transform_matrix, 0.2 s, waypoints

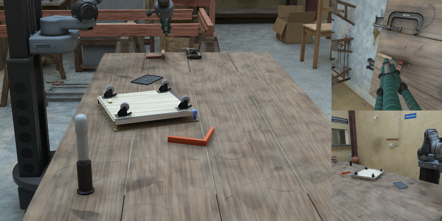R 610 353 148, 6 52 -85, 83 -50 -24, 15. Base. Camera 602 -2428 649, 0 94 -33, 100 0 -1
matrix: 0.550 0.833 0.064 0.610 0.693 -0.497 0.522 0.353 0.467 -0.243 -0.850 0.148; gripper: 0.015
base: 0.000 0.000 0.000

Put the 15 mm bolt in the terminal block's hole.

matrix: 0.903 0.426 0.051 0.598 0.360 -0.816 0.453 0.293 0.234 -0.390 -0.890 0.139
base: 0.000 0.000 -0.001
